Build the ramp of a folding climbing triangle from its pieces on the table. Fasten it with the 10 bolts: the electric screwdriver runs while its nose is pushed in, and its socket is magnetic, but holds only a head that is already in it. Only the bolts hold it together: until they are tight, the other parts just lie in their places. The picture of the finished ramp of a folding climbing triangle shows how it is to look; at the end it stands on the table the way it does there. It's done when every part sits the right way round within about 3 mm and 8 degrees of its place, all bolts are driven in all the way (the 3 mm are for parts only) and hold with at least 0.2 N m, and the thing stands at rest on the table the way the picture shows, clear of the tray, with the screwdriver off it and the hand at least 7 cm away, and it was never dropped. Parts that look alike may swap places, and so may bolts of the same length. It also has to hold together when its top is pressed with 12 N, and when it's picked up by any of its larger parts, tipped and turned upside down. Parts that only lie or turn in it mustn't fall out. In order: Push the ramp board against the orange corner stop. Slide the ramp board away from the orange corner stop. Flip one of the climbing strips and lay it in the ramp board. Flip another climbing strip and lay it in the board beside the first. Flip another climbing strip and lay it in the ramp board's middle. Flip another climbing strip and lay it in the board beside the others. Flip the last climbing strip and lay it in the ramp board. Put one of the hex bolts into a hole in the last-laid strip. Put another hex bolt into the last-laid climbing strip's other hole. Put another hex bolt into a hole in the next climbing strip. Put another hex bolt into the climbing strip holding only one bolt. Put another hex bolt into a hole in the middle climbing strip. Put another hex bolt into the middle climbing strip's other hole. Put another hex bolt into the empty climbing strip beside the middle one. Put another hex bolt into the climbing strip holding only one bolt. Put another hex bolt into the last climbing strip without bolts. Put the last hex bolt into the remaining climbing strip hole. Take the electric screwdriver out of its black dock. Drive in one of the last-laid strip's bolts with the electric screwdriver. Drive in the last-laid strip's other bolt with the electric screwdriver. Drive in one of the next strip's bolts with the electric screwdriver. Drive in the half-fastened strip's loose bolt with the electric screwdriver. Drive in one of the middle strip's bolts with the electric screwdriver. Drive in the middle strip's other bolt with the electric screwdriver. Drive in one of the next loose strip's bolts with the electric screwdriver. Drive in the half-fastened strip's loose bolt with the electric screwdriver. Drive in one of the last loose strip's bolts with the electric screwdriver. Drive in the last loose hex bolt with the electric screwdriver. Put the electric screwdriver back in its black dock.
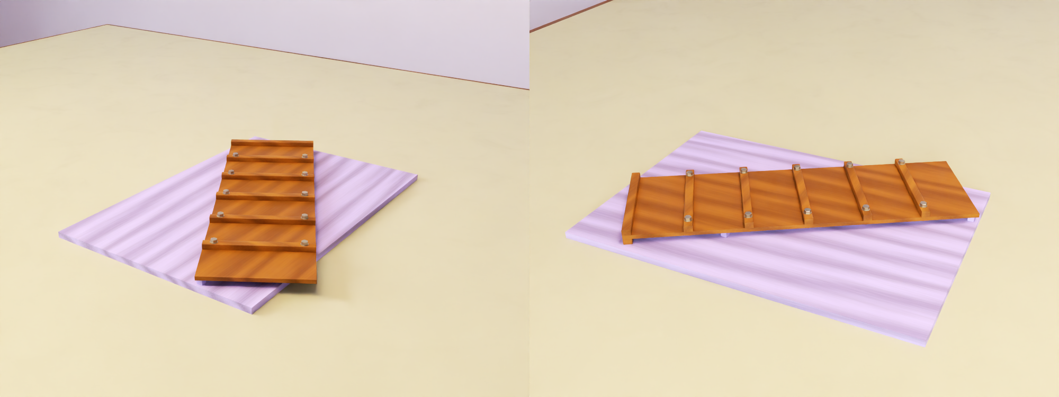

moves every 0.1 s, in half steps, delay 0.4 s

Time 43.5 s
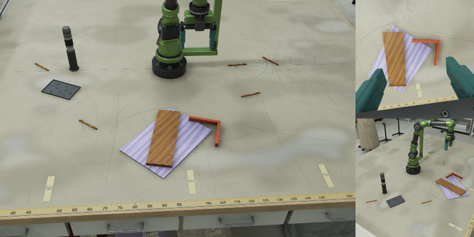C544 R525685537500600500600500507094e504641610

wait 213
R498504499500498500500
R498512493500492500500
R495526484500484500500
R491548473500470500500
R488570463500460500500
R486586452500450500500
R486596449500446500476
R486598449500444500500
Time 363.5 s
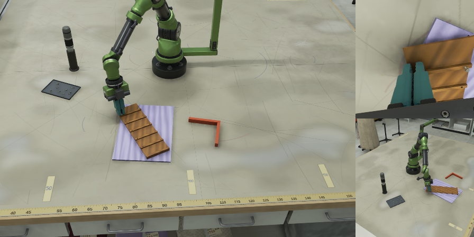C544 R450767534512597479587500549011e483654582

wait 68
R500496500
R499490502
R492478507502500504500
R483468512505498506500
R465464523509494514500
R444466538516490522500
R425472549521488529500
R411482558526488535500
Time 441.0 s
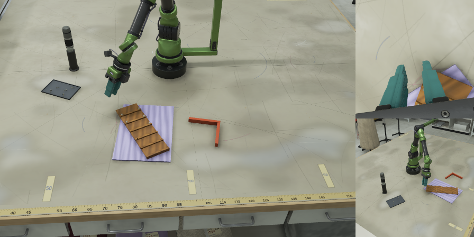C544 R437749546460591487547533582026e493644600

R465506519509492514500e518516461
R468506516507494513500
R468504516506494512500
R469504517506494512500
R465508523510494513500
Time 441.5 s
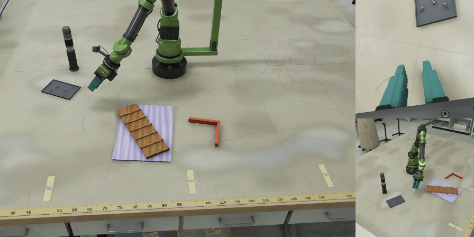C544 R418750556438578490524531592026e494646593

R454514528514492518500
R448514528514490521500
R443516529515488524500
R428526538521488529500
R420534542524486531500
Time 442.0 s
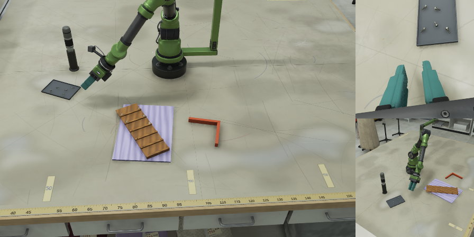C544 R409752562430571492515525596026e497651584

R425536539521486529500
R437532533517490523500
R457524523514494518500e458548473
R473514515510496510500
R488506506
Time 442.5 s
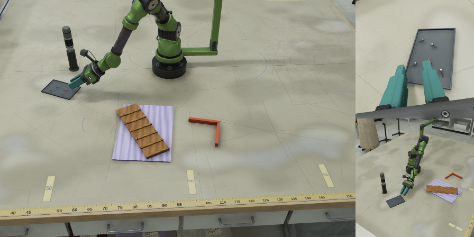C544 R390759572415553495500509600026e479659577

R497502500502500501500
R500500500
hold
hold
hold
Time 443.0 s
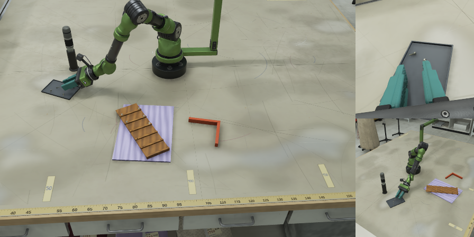C544 R382764576410544495495500600026e469669571

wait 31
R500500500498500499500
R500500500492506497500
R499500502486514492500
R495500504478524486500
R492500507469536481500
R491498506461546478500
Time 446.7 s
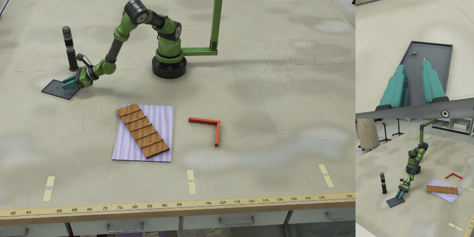C544 R382764576411545495496501600026e469669571

R492500507461550478500
R494500505471542483500e517502488
R496502502478532486500
R496500502481526488500
R496500502482528491500e496500502
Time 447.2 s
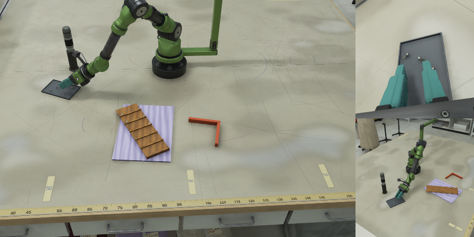C544 R380764578419558508528526592026e469665575

R495502504477536490500e462482544
R494502508471548485500
R494500508469556481500
R495502506466560479500
R494504508467564477500e455508539
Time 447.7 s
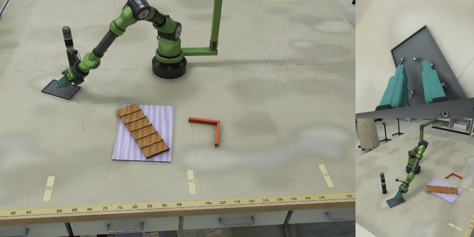C544 R379764578430570518557538573026e471666573

R492504507468568476500e463520515
R494506505471570475500e468530496
R492504507473572477500e470538487
R492504507475572473500e467548480
R492506507478572473500e463560476
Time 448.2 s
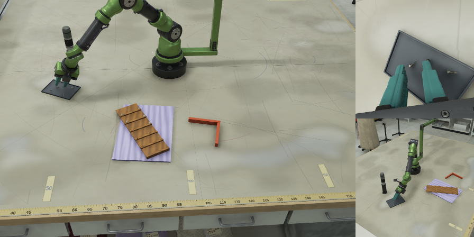C544 R377765580457586526590539519026e457663588

R494506505483568472500e460568480
R496506505489562474500e459572484
R496504505493550480500e465562493
R498504503497534485500
R499502502499518492500e485526503
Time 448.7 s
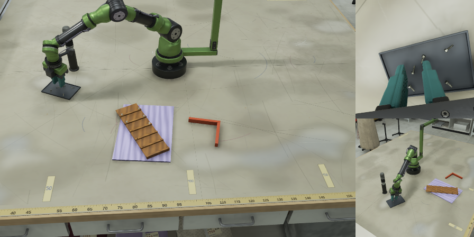C544 R375766582495598520586514451026e448675585

R500500500500508497500
hold
hold
hold
hold
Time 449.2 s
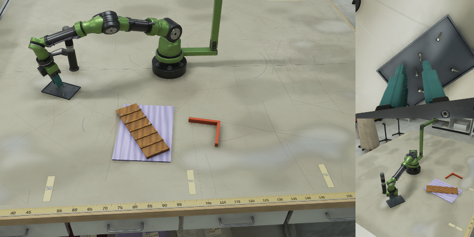C544 R374766582515598514566500425026e440688583

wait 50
R500502500500500500497
R500504500
R500506500500498500500
R500510500
R500516500500498500497
R500516500
R499512502500498500497
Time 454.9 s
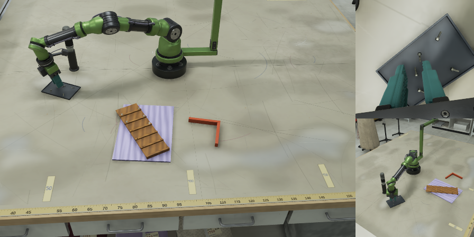C544 R374767582515598514566500425025e440689583

R499508502
R498504499500500500497
hold
R500502500
hold
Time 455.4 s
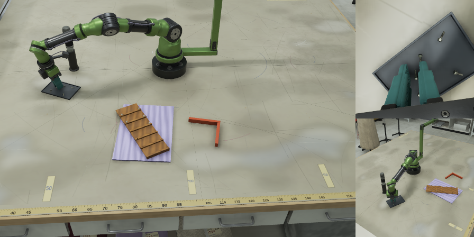C544 R374770583515598514567500426017e439690583

R500502500500500500497
hold
R500502500500500500497
hold
R500502500500500500497
hold
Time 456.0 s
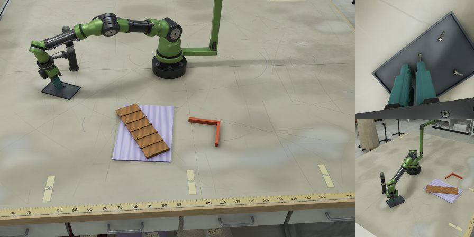C544 R374770582515598514567500426011e439691583

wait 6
R500500500
R500496500
R500490500500490500500
R498484499497476500500
R497486500496458502500
R494490501495440504500e518480489
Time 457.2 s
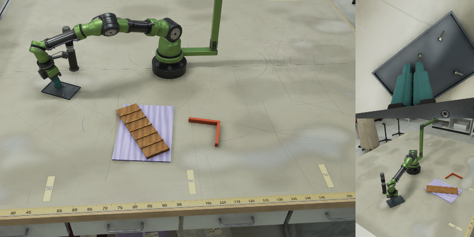C544 R374770582515598514567500426006e439691583

R494494501496424502500
R494496501499414502500
R493500500500412503500
R493502500503412502500
R493504500504420501500e513480503
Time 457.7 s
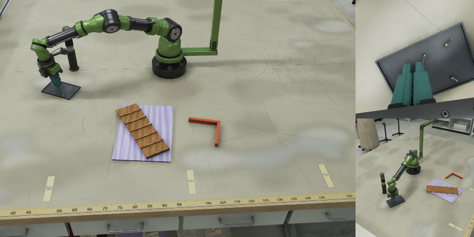C544 R374768582510598515586499449006e441687583

R496506499504432501500
R496510499504452501500
R497512500504474501500
R500512500503488500500
R500510500500496500506
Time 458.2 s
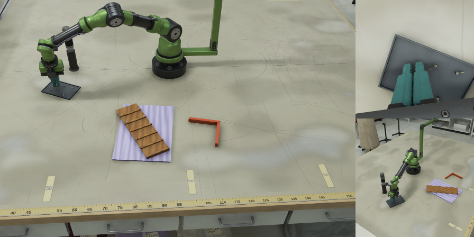C544 R372768583495598518597501525006e445680583

R500506500
hold
hold
hold
hold
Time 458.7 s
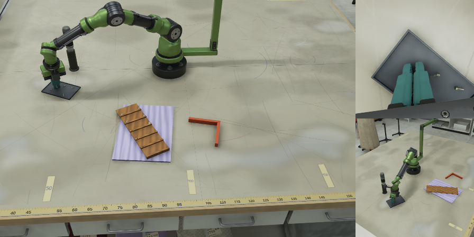C544 R371770582490598518588500548006e445679584

hold
R502500501
R502496501500500500514
R500488500508500503500
R498482499516500509500
R501484498529500515500
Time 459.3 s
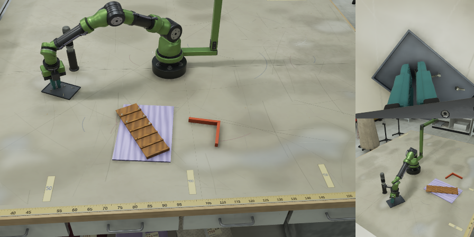C544 R371770582490598518588500548012e445679584

R502486501545500524500
R501488498557500531500
R501490496563500536500
R501490496562500535500
R501490496556500532500
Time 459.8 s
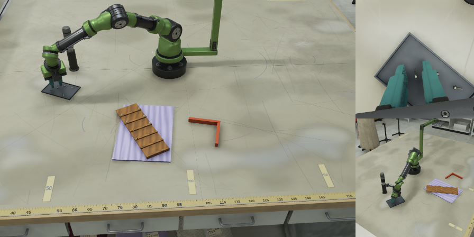C544 R372767583482593534588500548026e449679579

R501494498543500526500
R501498498529500515500
R500498500517500508500
hold
hold
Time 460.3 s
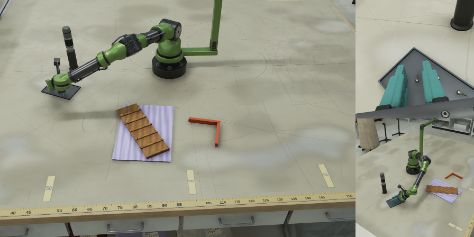C544 R372764582459554574588501548026e463698558

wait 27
R500500500500500500497
hold
hold
hold
R500500500500500500497
hold
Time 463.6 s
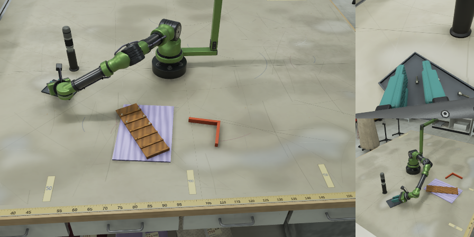C544 R372764582457544579588500548026e465706555

R500500500500500500497
hold
R500500500500500500497
hold
R500502500
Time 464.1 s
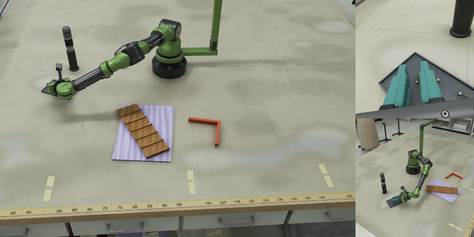C544 R372764582457544579588500548017e465706555

R500504500
R500510500500502500500
R500514500
R500516500500502500503
R498514499
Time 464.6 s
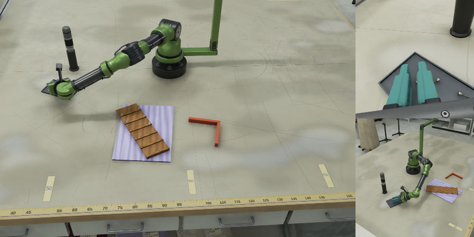C544 R372764582457544579588500548014e465706555

R499510502
R499506502
R500504500500500500503
R502504501500500500497
R502504501
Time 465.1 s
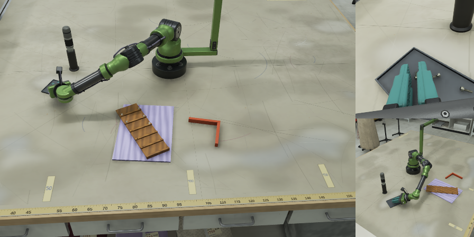C544 R372768581458544580588500547014e463709555

R500504500498500499497
hold
R502504501498500499497
hold
R502504501500502500497
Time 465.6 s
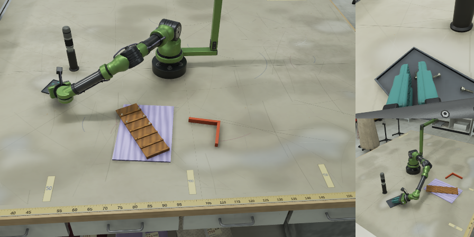C544 R372768582458543580588500547011e463710555

hold
hold
hold
hold
hold
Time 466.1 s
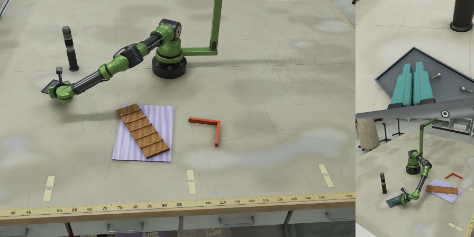C544 R372768582458543580589500546006e463709555

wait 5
R500502500
R500496500
R505488496498500499500e511490496
R514476491494500498500
R527468481489500494500
R544464466483500489500
R562466452477500487500
R578470441471500485500
R587476436468500483500
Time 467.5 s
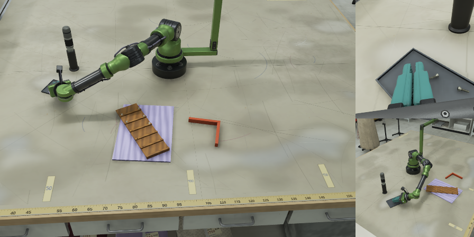C544 R373766581459545579589500546006e465707555

R588480434467500480500
R589482432467500480500e546432522
R591482434466500482500
R591484434466500482500
R588488434466500482500
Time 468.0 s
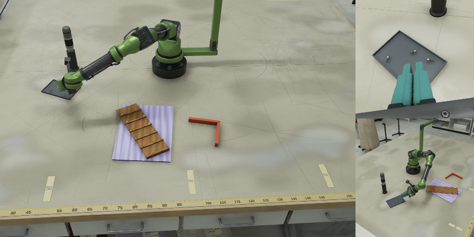C544 R390757568465566566588501547006e476687556

R588490431466500482500
R588492431466500482500
R591494431467500480500
R589496432467498480500
R589500432466498482500e522472527
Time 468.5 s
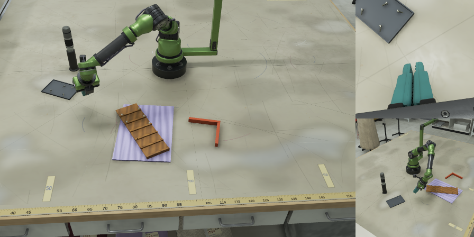C544 R414753550477588541588501548006e487669564

R589502432466500482500
R589504432466500482500
R587508436466500482500
R579512442469500484500
R562516452477500487500
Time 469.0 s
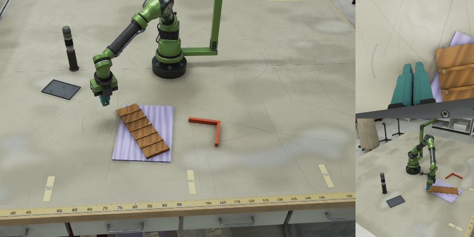C544 R438752531493599511587501548006e493660572

R545518464483500489500
R526518479489500494500
R512512491
R504506498498500499500
hold
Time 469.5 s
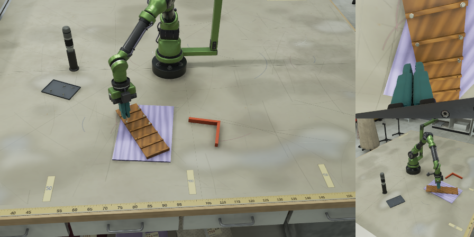C544 R459754515507598484588502548006e495656576

hold
hold
hold
hold
hold
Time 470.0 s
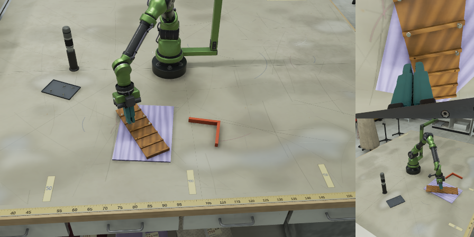C544 R463757512510597478588502548006e495656576

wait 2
R500502500
R499506502
R499514502
R498522503
R499528504
R499528502
R499524502
R500518500
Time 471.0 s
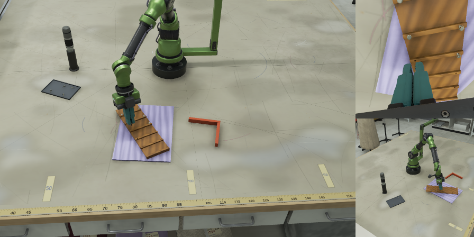C544 R463759512510597479588501548006e494657575

R500510500
R500506500
R500504500
hold
hold
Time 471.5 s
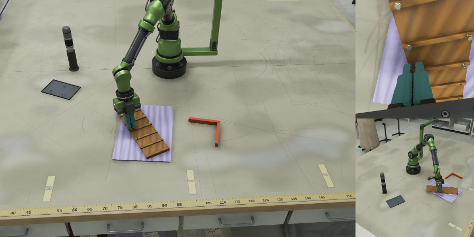C544 R463765512510597479588501548006e493659573

hold
hold
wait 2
R500502500
R500504500
R500506500
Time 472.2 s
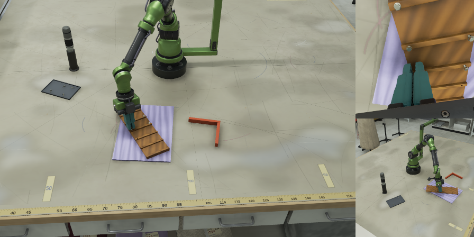C544 R463766512510597478588502548006e493660572

R500506500
R500504500
R500504500500498500505
R499502502
hold
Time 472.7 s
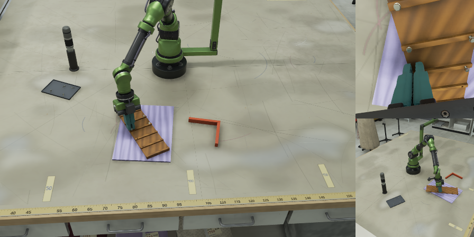C544 R463767512510597478588501548006e493660572

R500500500
hold
hold
hold
hold
